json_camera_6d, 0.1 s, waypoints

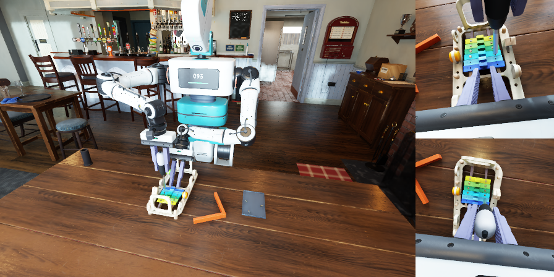R -191 124 831, 0 89 45, -98 -10 19, 34. L -153 213 917, -14 96 -22, -98 -10 19, 25. Base. Camera 644, 1 -89 -45
{"right": {"position": [-0.191, 0.124, 0.831], "rotation": [-0.212, 0.443, -0.871, -0.977, -0.098, 0.188], "gripper": 0.034}, "left": {"position": [-0.153, 0.213, 0.917], "rotation": [-0.158, -0.242, -0.957, -0.977, -0.103, 0.187], "gripper": 0.025}, "base": [0.000, 0.000, 0.000]}

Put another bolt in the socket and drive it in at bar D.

{"right": {"position": [-0.191, 0.123, 0.831], "rotation": [-0.212, 0.443, -0.871, -0.977, -0.098, 0.188], "gripper": 0.024}, "left": {"position": [-0.152, 0.213, 0.917], "rotation": [-0.158, -0.242, -0.957, -0.977, -0.103, 0.187], "gripper": 0.025}, "base": [0.000, 0.000, 0.000]}
